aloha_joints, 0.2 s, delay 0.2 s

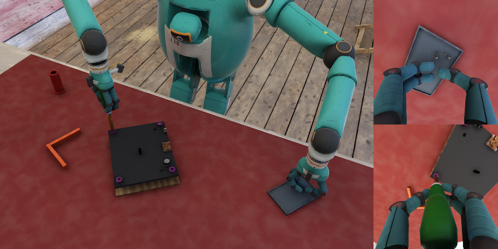R joints 113 45 -106 84 112 -67 -16, 523 -108 186, 2 0 -100, 32 95 0, 19, tips 0 -18 145, 12 19 146, -12 16 146. L joints 43 77 -46 68 -93 72 79, 440 567 26, 0 0 -100, 17 99 0, 4, tips 0 11 129, 12 -10 131, -12 -10 130. Torso joints 475. Base. Camera 1147 494 918, -64 -31 -70, -44 90 1
[0.748, 1.337, -0.811, 1.189, -1.628, 1.261, 1.385, 0.03, 0.000, 0.011, 0.129, 0.012, -0.010, 0.131, -0.012, -0.010, 0.130, 1.973, 0.779, -1.848, 1.472, 1.947, -1.171, -0.277, 0.15, 0.000, -0.018, 0.145, 0.012, 0.019, 0.146, -0.012, 0.016, 0.146, 0.475, 0.000, 0.000, 0.000]

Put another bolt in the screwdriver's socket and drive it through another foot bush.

[0.747, 1.338, -0.811, 1.190, -1.629, 1.260, 1.385, 0.04, 0.000, 0.012, 0.129, 0.012, -0.011, 0.131, -0.012, -0.010, 0.131, 1.968, 0.777, -1.848, 1.472, 1.943, -1.167, -0.276, 0.03, 0.000, 0.004, 0.135, 0.012, -0.002, 0.137, -0.012, 0.000, 0.139, 0.475, 0.000, 0.000, 0.000]
